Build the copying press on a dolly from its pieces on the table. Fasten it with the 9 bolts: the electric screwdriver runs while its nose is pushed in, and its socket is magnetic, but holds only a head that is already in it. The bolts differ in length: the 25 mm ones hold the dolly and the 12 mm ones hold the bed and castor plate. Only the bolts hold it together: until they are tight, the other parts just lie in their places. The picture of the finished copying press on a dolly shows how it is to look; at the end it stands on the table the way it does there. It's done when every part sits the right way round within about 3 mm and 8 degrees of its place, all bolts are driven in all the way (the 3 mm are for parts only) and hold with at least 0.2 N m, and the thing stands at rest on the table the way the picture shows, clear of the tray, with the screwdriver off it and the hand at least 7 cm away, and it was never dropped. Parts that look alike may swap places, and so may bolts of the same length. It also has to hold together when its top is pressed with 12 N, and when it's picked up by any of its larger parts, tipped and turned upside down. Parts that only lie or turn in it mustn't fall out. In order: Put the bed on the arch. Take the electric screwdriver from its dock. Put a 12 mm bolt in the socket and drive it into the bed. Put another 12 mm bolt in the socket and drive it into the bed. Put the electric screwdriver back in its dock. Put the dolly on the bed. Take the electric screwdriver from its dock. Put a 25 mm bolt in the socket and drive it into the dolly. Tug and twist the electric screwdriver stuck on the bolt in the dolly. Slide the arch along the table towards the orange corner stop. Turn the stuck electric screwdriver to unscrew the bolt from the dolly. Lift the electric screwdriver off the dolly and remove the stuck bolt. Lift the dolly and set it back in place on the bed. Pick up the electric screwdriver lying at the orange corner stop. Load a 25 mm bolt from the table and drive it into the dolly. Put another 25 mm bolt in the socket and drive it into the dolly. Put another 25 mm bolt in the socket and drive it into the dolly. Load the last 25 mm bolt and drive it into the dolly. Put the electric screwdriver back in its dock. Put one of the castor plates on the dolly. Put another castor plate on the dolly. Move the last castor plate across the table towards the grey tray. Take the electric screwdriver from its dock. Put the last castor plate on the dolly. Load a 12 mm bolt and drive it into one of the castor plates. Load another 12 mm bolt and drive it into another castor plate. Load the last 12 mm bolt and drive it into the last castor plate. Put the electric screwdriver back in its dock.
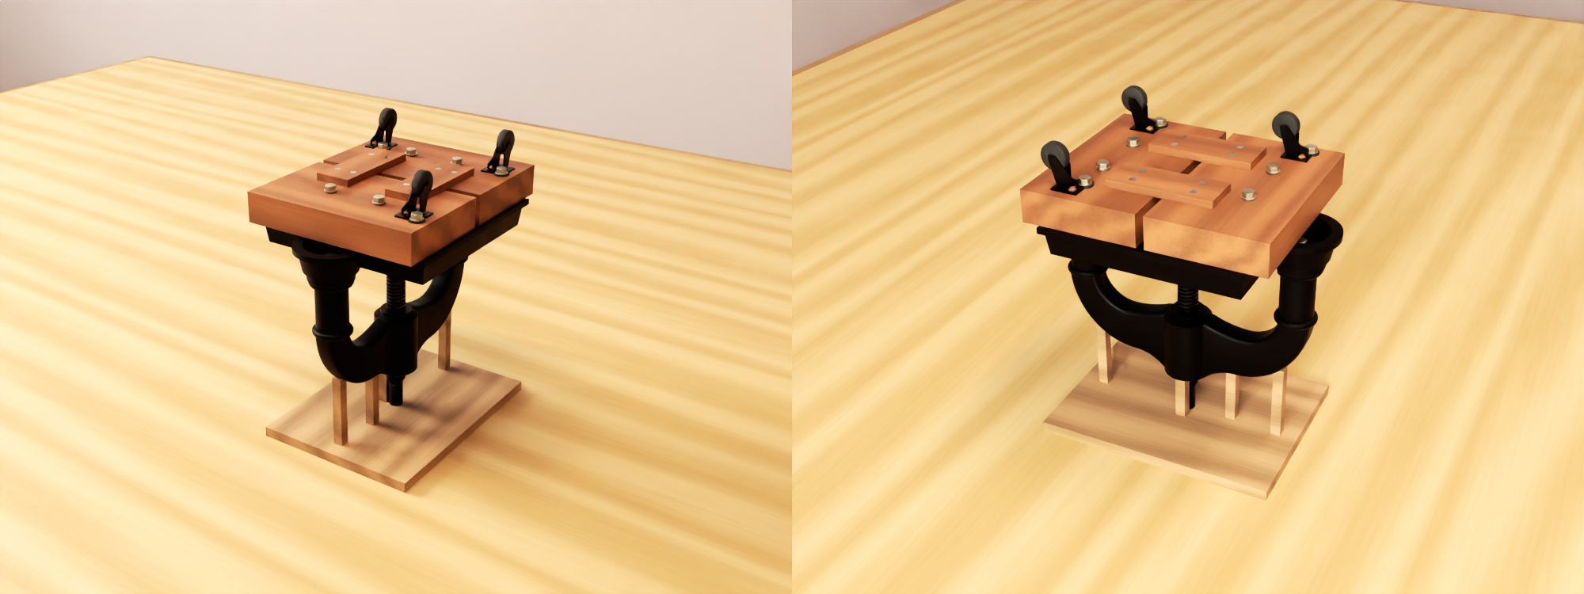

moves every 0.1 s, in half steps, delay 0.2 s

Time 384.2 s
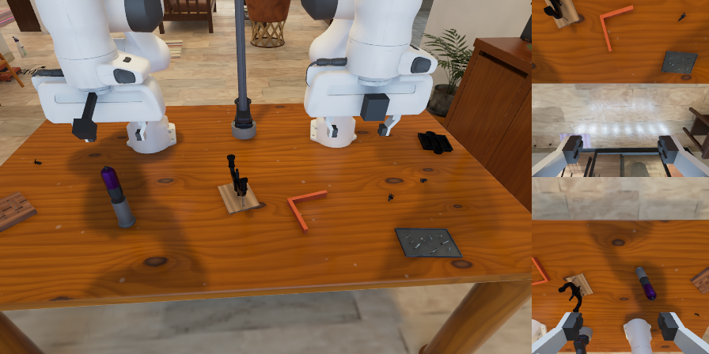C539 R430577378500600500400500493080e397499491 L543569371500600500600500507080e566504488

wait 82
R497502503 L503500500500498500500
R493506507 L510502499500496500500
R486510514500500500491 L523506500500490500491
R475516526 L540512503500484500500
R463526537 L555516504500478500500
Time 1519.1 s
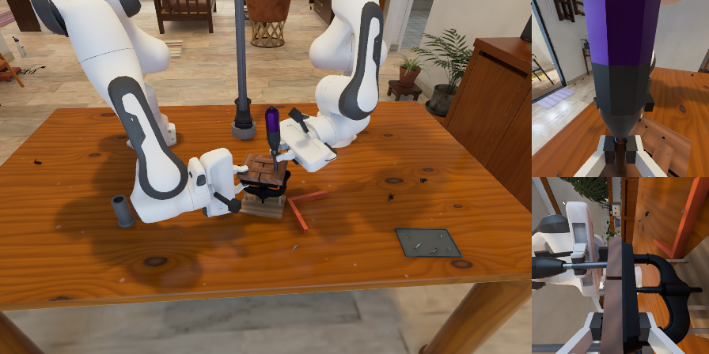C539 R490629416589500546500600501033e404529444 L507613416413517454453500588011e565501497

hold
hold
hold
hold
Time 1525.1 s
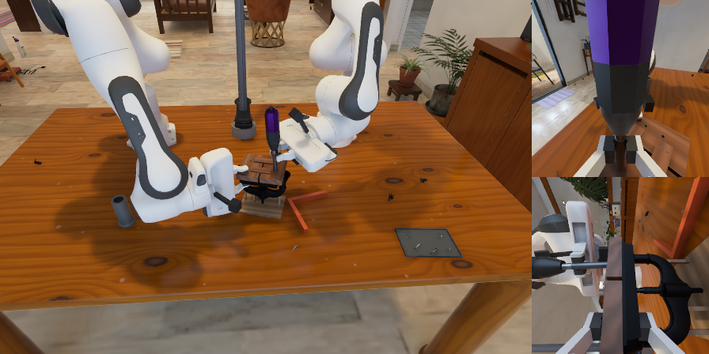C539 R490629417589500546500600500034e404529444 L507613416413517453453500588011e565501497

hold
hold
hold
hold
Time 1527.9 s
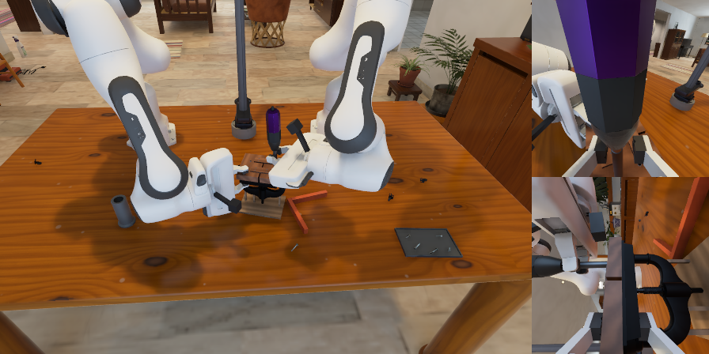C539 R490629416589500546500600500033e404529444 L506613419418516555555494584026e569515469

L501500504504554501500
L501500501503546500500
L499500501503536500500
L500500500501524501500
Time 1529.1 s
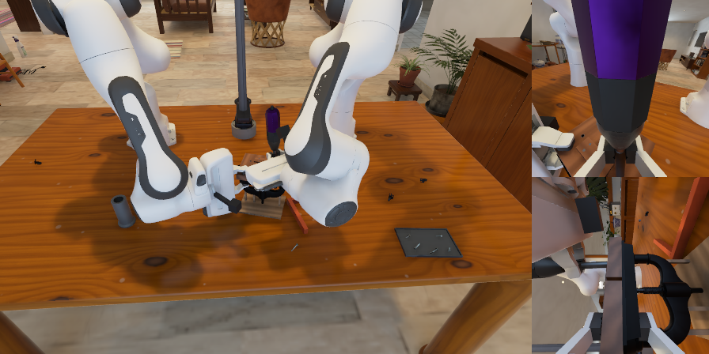C539 R490629416589500546500600500034e404529444 L507612419457513589589492544010e563531454

L497500500500490500500
L497502500500478500500
L496502499499470501500
L497502497499468501500
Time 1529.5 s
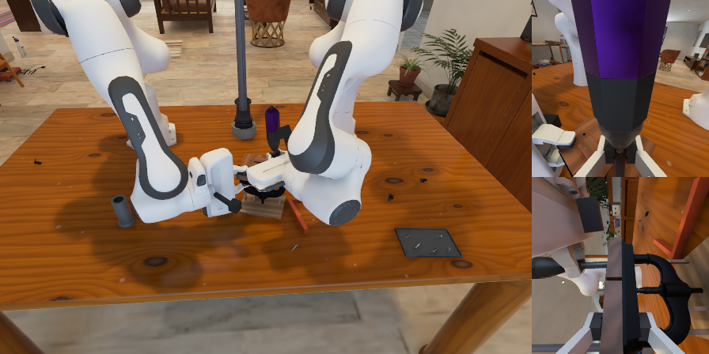C539 R490629416589500546500600500034e404529444 L506612419450513586585491551010e564528456

L499502499500466500500
L497500500500466500500
L496500499500462500500
L496500499500466500500
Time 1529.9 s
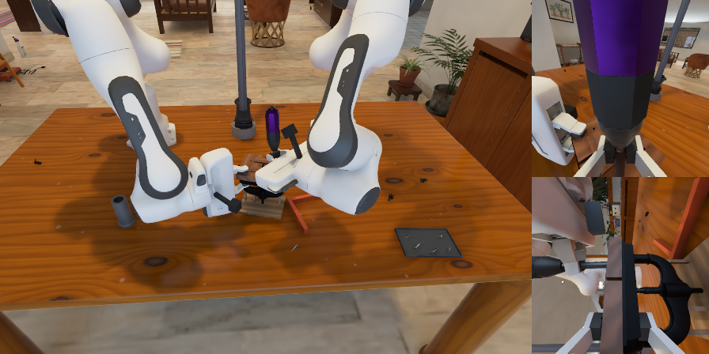C539 R490629416589499546501600500033e404529444 L506613418430513570569492571010e567522461

L499500499500464500500
L499500499500464500500
L497500497500462500500
L500500497500466500500
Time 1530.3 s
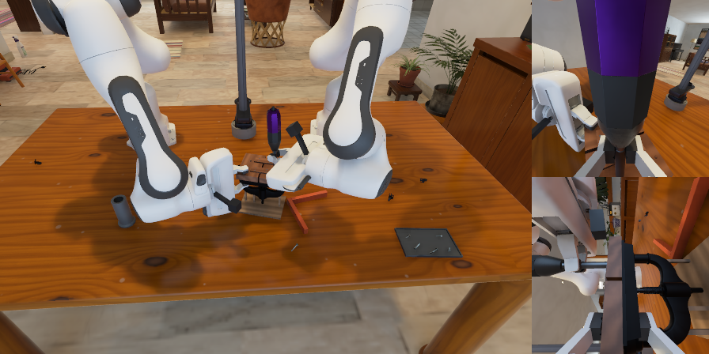C539 R490629416589500546500600500034e404529444 L505612418414513549548492587010e569516468

L499500499501466499500
L499500499500464497500
L501500499500464500500
L501500499500464500500
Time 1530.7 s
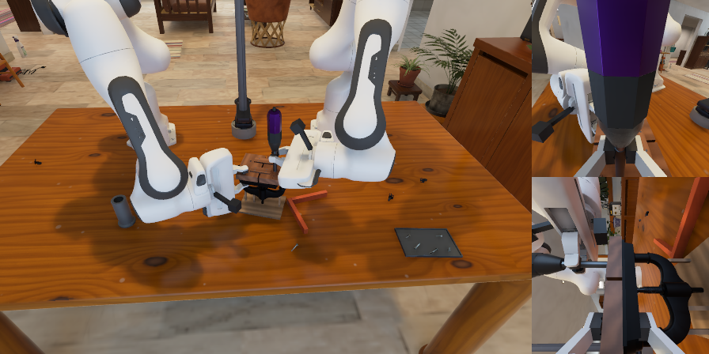C539 R490629416589500546500600500034e404529444 L505612417404513525524492597010e570510475

L500500500501466499500
L499500499501464499500
L500500500501462499500
L500500500501466499500
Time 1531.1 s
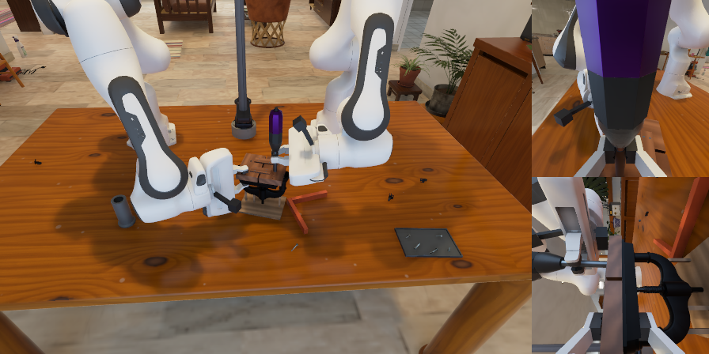C539 R490629417589500546500600500033e404529444 L506612416401513502501492600010e569507480

L500500500501468499500
L499500501503466500500
L500500503503466500500
L500502500500468500500
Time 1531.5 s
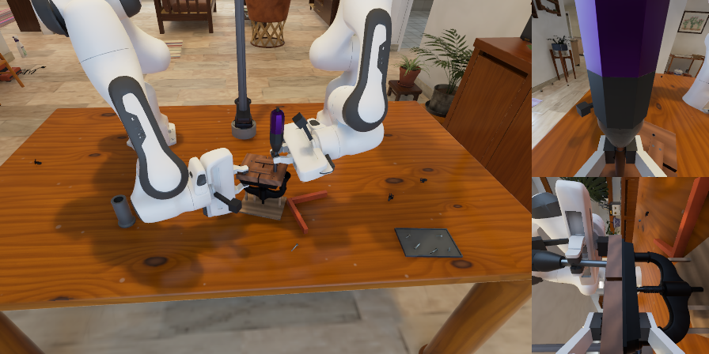C539 R490629417589500546500600500033e404528444 L506612415405513472471492595010e567503490

L499502501503476500500
L499502501503484500500
hold
hold
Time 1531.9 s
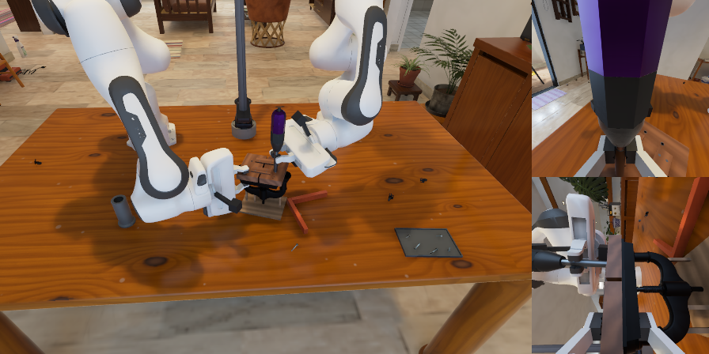C539 R490629417589500546500600500034e404529444 L507612414412513455454492588010e566502494

hold
hold
hold
hold
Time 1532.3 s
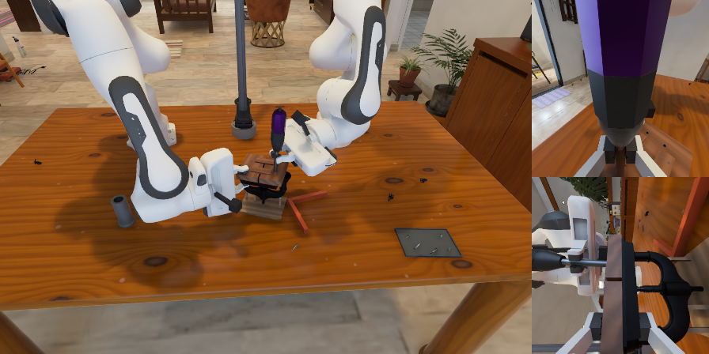C539 R490629417589500546500600500034e404529444 L507612414412513454452492588010e566502494

hold
hold
hold
hold
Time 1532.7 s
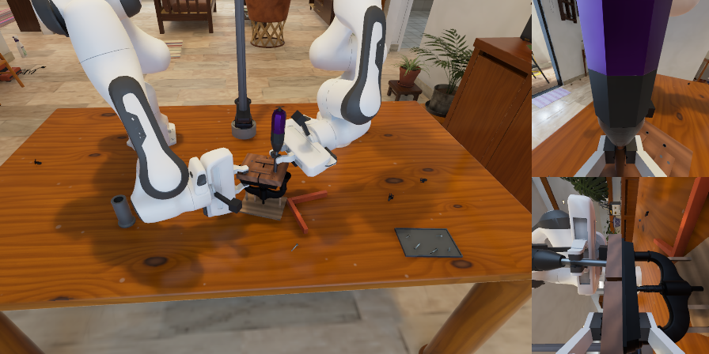C539 R490629417589500546500600500034e404529444 L507613414413513452451493587010e565502494

hold
L496500504
hold
hold
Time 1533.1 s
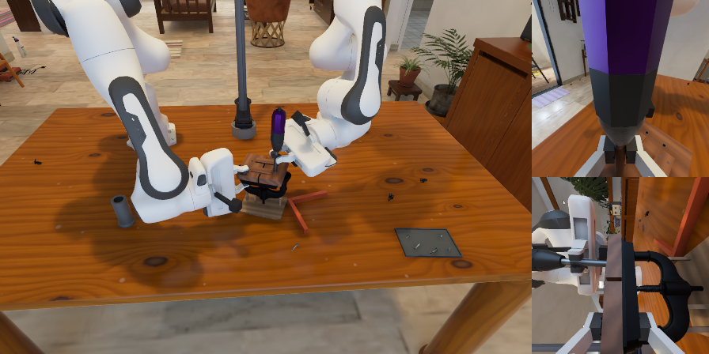C539 R490629417589500546500600500033e404529444 L507613414412513455453492588010e566502494

hold
hold
hold
hold
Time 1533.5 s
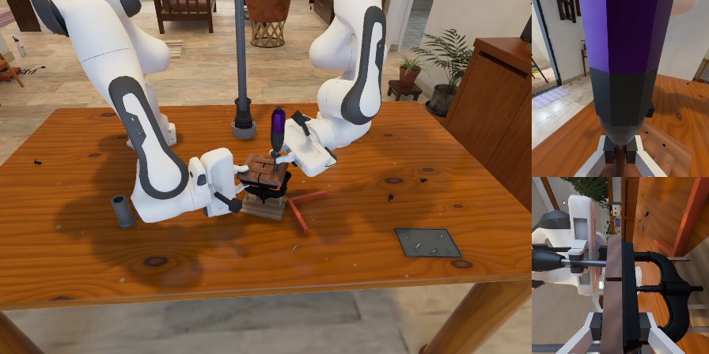C539 R490629417589500546500600500034e404529444 L507613415412513454453492588010e566502494

hold
hold
hold
hold
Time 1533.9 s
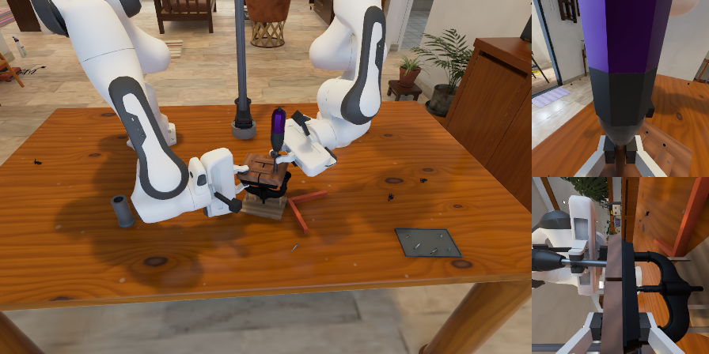C539 R490629417589500546500600500034e404529444 L507613415412513454453492588010e566502494

hold
hold
hold
hold
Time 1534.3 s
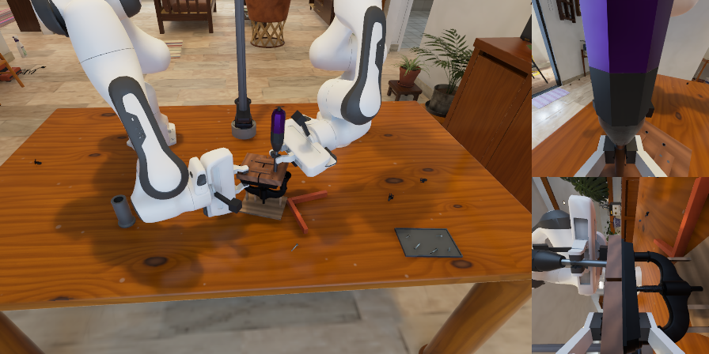C539 R490629417589500546500600500034e404529444 L507613415412513455454492589010e566502494

hold
hold
hold
hold
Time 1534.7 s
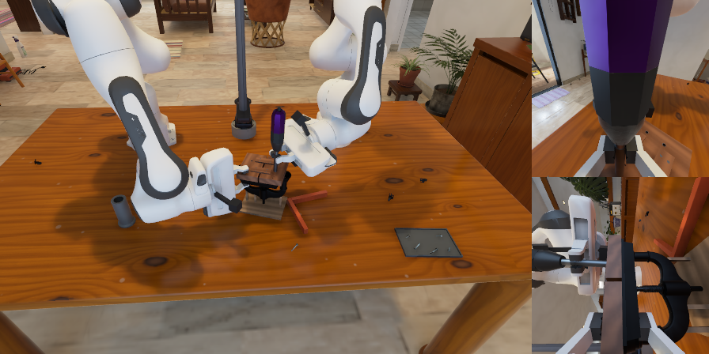C539 R490629417589500546500600500034e404529444 L507613415412513455454492588010e566502494

hold
hold
hold
hold
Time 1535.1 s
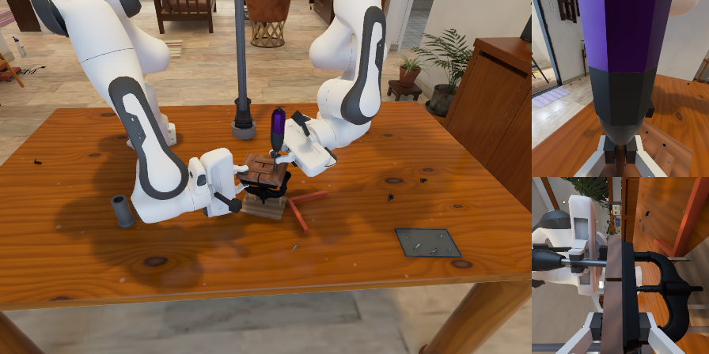C539 R490629417589500546500600500034e404529444 L507613415412513453452492588010e566502494

hold
hold
hold
hold
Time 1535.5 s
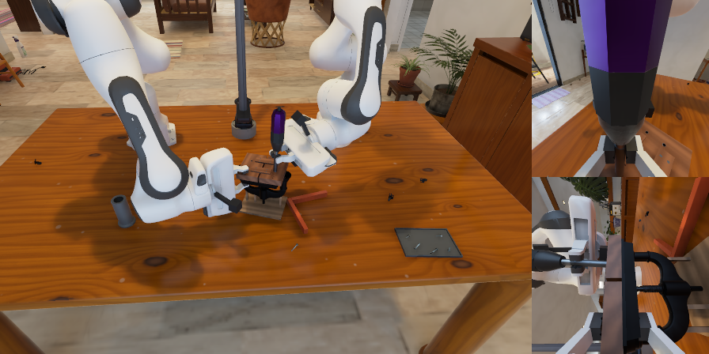C539 R490629417589500546500600500034e404529444 L507613415412513455454492589010e566502494

hold
hold
L497500503503504500516
hold
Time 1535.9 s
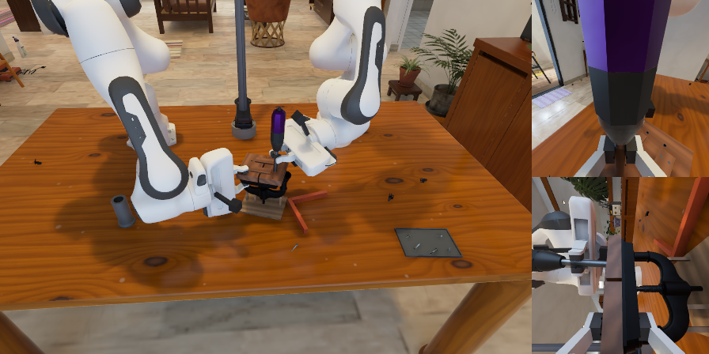C539 R490629416589500546500600500034e404529444 L507613415412513454453492588010e566502494

hold
hold
hold
hold
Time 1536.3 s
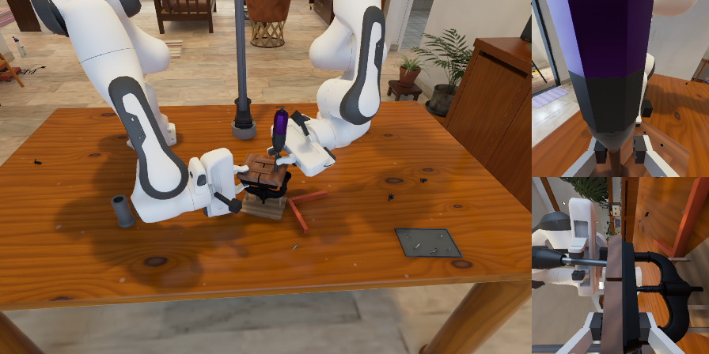C539 R490629416589500546500600500034e404529444 L506613415412513455454492588026e565502494

L500498500500504500500
L500498500499516501500
L500500500499530504500
L501500501500542506500
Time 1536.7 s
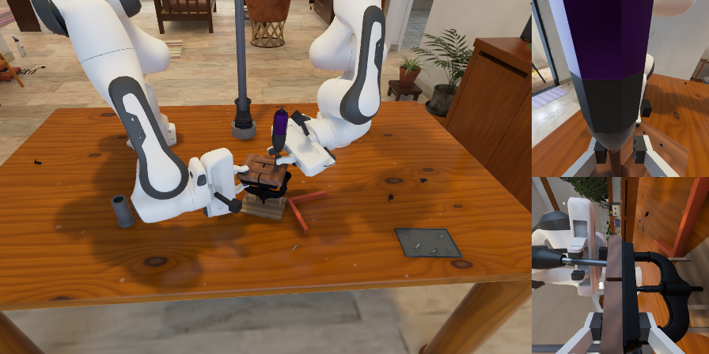C539 R490629416589500546500600500034e404529444 L506612415410513457456492590026e566502494

L500500503499550504500
L500500503499554504500
L500500503500554506500
L503500503500554506500
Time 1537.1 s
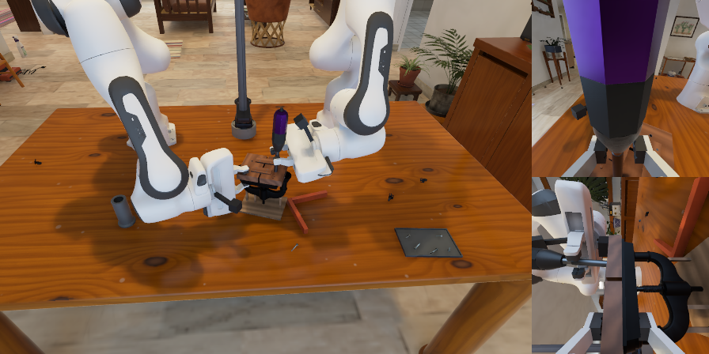C539 R490629416589500546500600500033e404529444 L506612416401510493492491599026e569506483

L503500503499554504500
L503500503499554504500
L500500503499554504500
L500502503500554506500
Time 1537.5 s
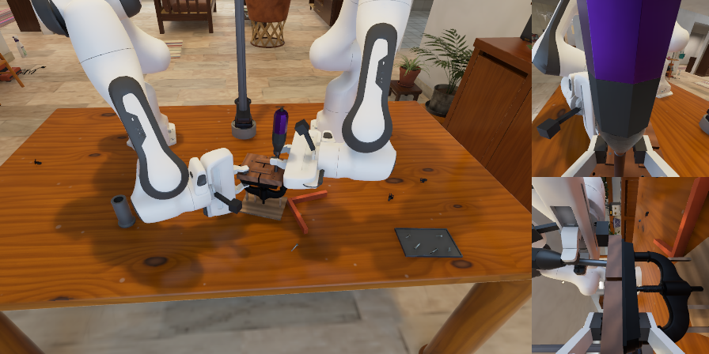C539 R490629416589500546500600500033e404529444 L506612417406507532532492594026e571514471

L501500504500554506500
L503500503499554504500
L501500501499554504500
L503502503500552506500
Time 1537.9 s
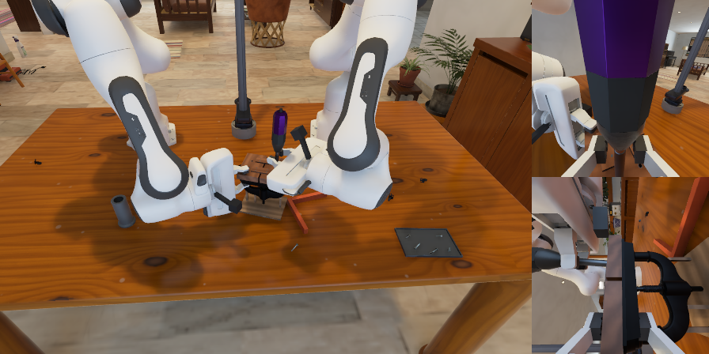C539 R490629416589500546500600500033e404529444 L507612417426504567567494574026e570524459

L503500503500546506500
L500500500500538503500
L499500501500524503500
L499500501501510501500
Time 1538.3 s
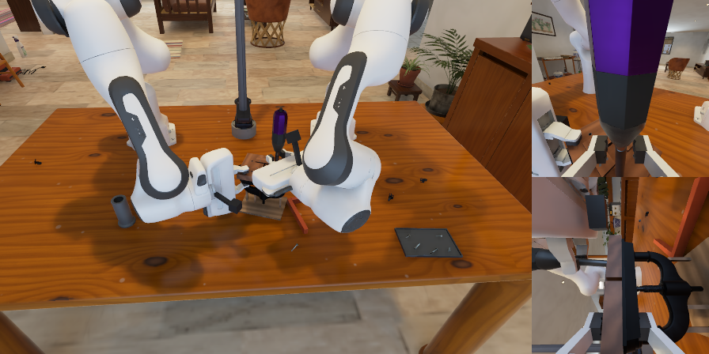C539 R490629416589500546500600500033e404529444 L508612418450503586586496551026e567532453

L500500500500502500474
hold
hold
L499498499
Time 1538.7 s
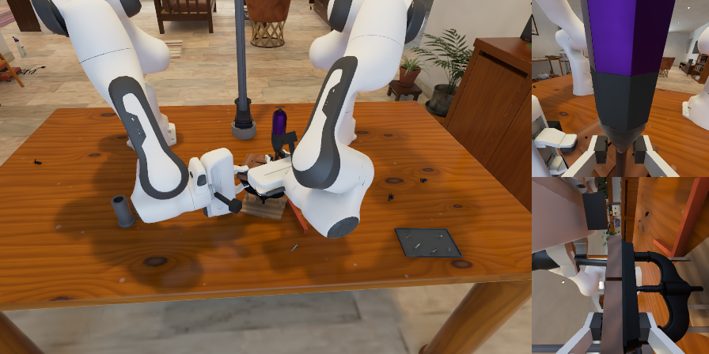C539 R490629416589500546500600500033e404529444 L508613418456503590590497544016e565535451

hold
hold
L500498497500496500500
L501498496499488499500
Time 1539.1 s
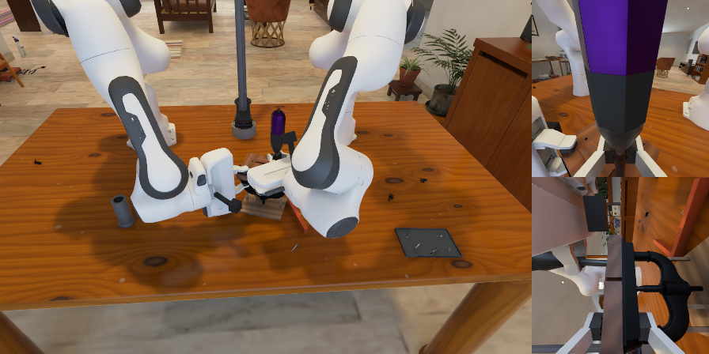C539 R490629416589500546500600500034e404529444 L507612418456502590590497544011e565535451

L501498496499480499500
L500498494499470499500
L500498494499464499500
L503500494499464499500
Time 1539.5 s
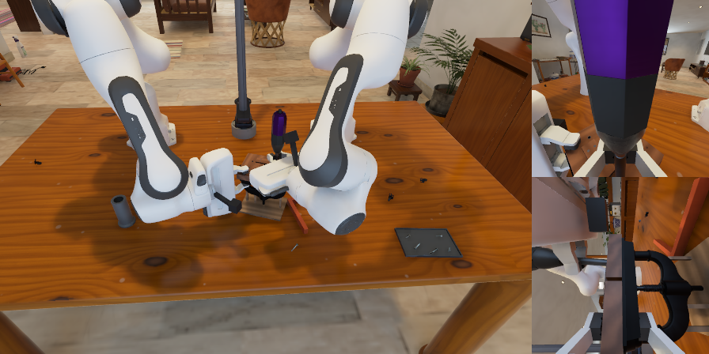C539 R490629416589500546500600500034e404529444 L507612418447502585585497553011e566533452

L503498494499464499500
L503498494499462499500
L503498494500462497500
L503498494500464497500
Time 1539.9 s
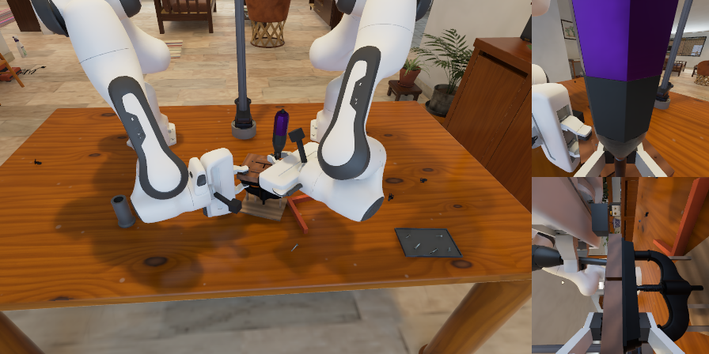C539 R490629416589500546500600500034e404529444 L506612417424502565565498576011e570524459

L506498494500464497500
L506500494500462497500
L506500494500462497500
L507500496501464496500
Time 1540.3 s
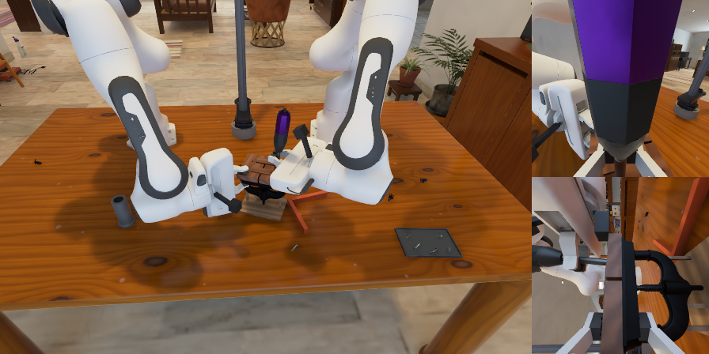C539 R490629416589500546500600500034e404529444 L506612417411502547546498589011e571519464

L507500496503464497500
L506500497501464499500
L507500499501464499500
L507500499503464497500
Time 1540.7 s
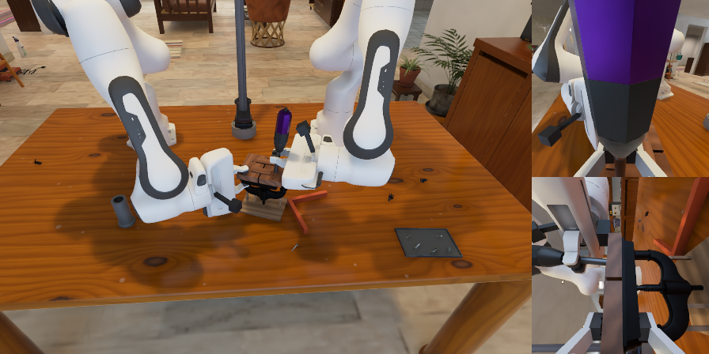C539 R490629416589500546500600500034e404529444 L506612416402502518518498598011e572512472

L507500499503464497500
L506500500503464497500
L506500500503462497500
L506500500504464499500
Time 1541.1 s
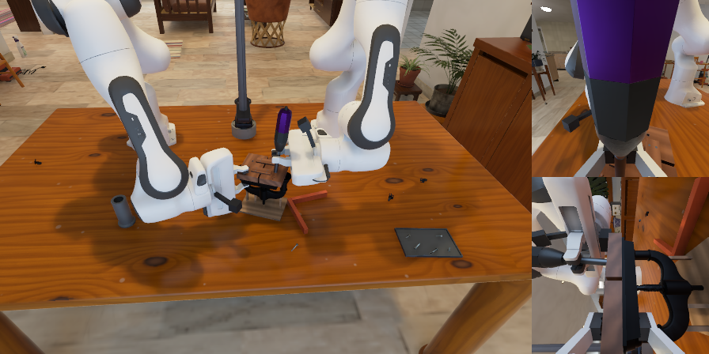C539 R490629416589500546500600500033e404529444 L506612415400502491491498600011e571508479

L504500501504464499500
L504502501504464499500
L506502503503468500500
L504502504503476500500
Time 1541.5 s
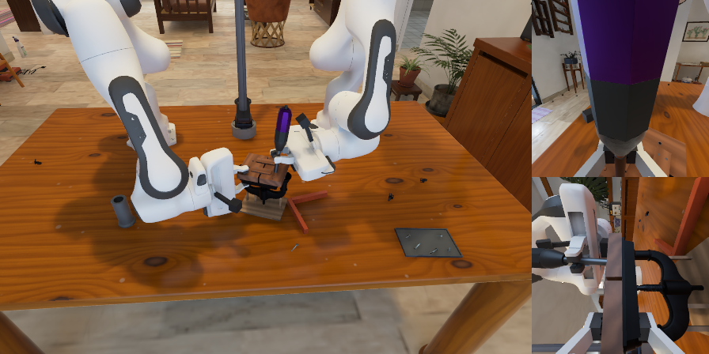C539 R490629417589500546500600500033e404529444 L506612415405502468468498595011e569505485

L504500504504484499500
hold
hold
L501502504
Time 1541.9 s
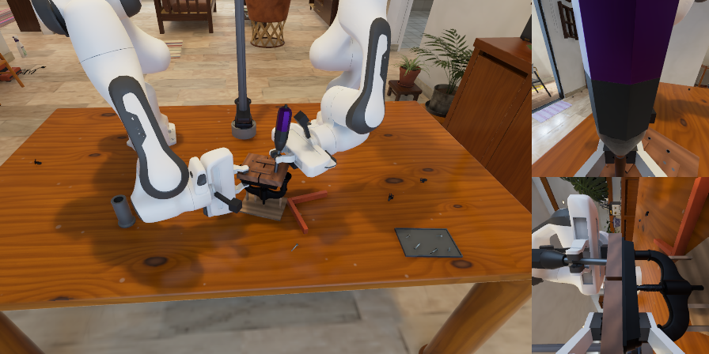C539 R490629417589500546500600500033e404529444 L507612414412502453453497588011e567504489

hold
hold
hold
hold
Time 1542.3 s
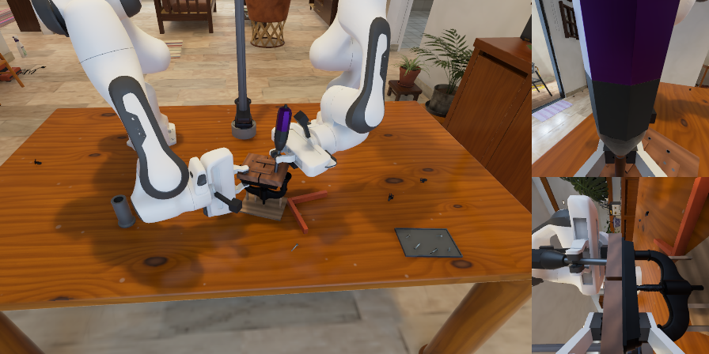C539 R490629417589500546500600500033e404529444 L507612414412502453453497588011e567503489

hold
hold
hold
hold
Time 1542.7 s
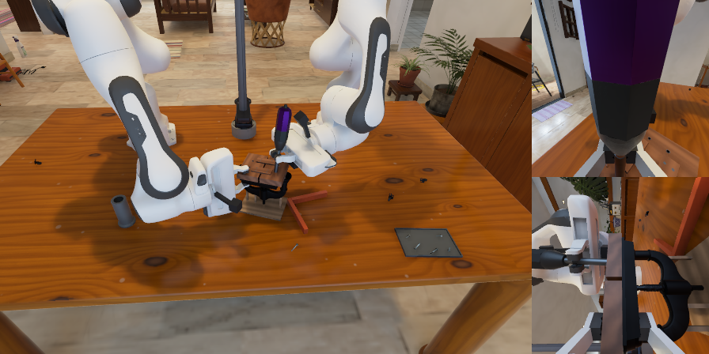C539 R490629417589500546500600500033e404529444 L507612414412502453453497588011e567503489

hold
hold
hold
hold
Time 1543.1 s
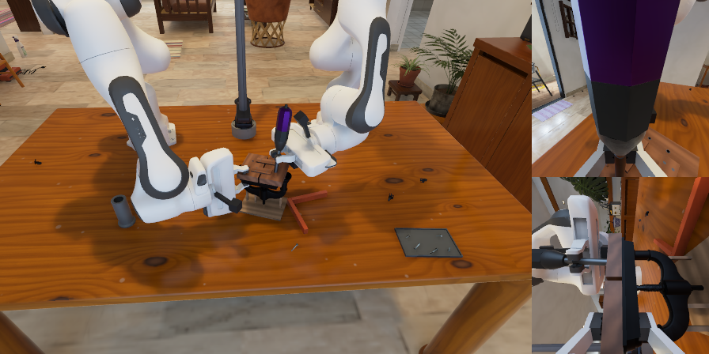C539 R490629417589500546500600500033e404529444 L507612414412502453453497588011e567503489

L501502504503500500500
hold
hold
hold
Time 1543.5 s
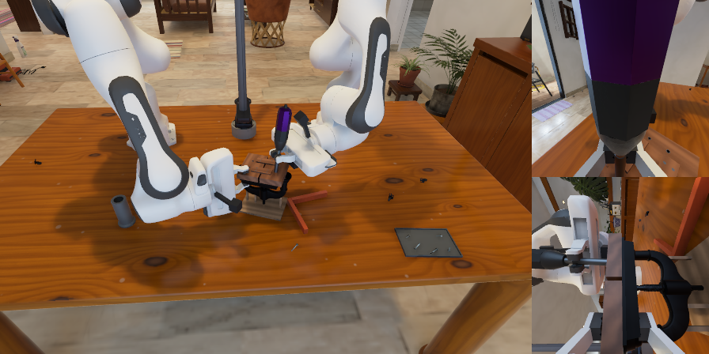C539 R490629417589500546500600500033e404529444 L507612414412502453453498588011e567503489

hold
hold
hold
hold
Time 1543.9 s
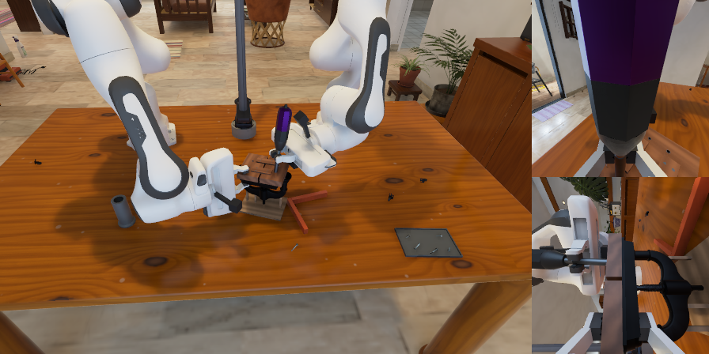C539 R490629417589500546500600500033e404529444 L507612414412502453453498588011e567503489

hold
hold
hold
hold
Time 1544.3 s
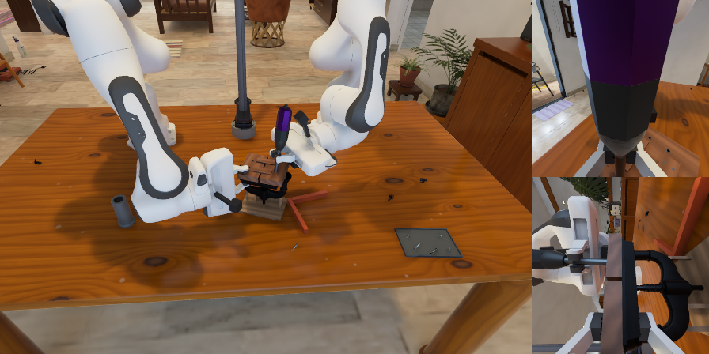C539 R490629417589500546500600500033e404529444 L507612414412502453453498588011e567503490

hold
hold
hold
hold
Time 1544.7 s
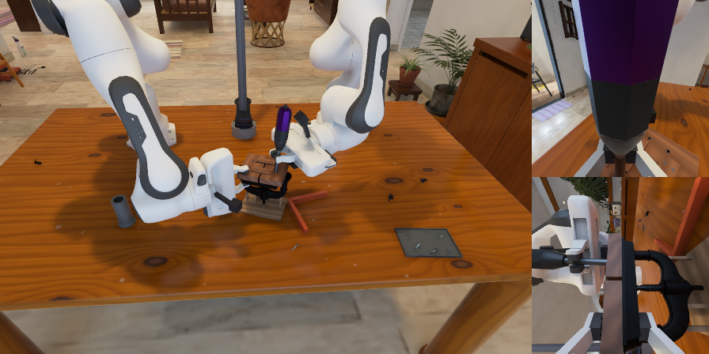C539 R490629417589500546500600500034e404529444 L507612414412502453453498588011e567503489

hold
hold
hold
hold
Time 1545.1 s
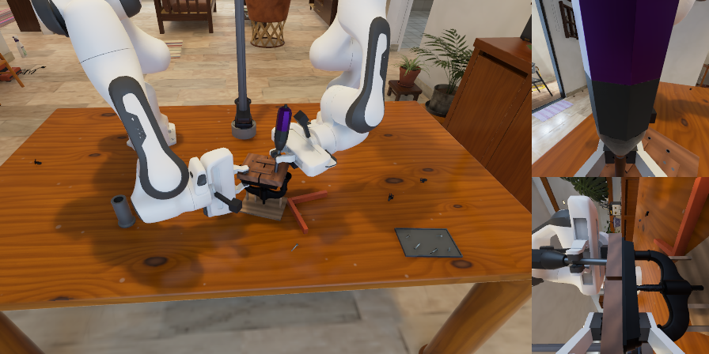C539 R490629417589500546500600500033e404529444 L507612414412502453453498588011e567503489

hold
hold
hold
L501502504503500500515
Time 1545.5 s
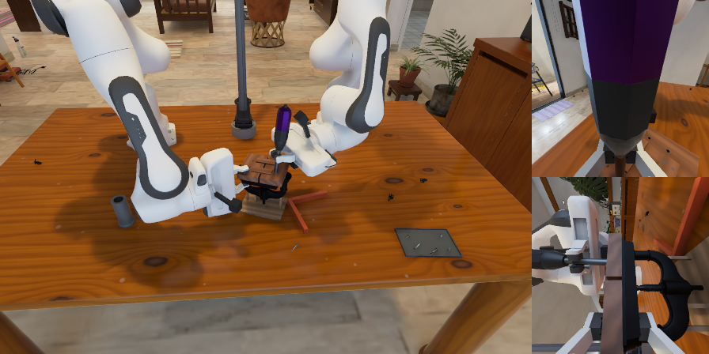C539 R490629417589500546500600500033e404529444 L507612414412502453453498588011e567503489

hold
hold
hold
L501500499501502499500
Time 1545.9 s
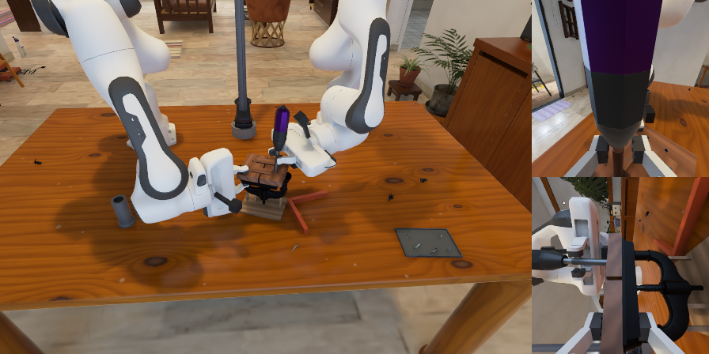C539 R490629416589500546500600500033e404529444 L507612415412502453453497588026e567503489

L500498500499512499500
L499498501497526500500
L500500503497540500500
L501502504496550501500
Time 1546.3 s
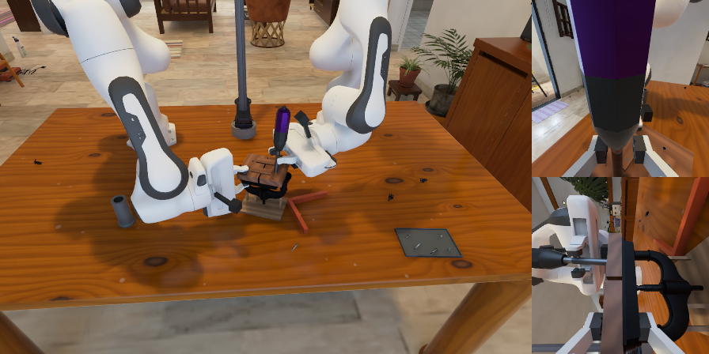C539 R490629416589500546500600500033e404529444 L507612415408502462462498592026e568504487

L501502504494554500500
L501502504494554500500
L501500504494554500500
L501502504494554500500
